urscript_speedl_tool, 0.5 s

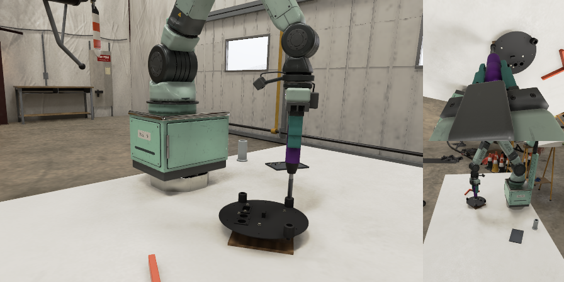R 195 132 707, 0 100 -1, -20 -1 -98, 33. Camera 1091, 0 19 98, 100 -2 0

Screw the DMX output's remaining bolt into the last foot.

speedl(in_tool([0.000, 0.004, -0.005, 0.00, 0.00, 0.00]), a=5)
rq_move(255)
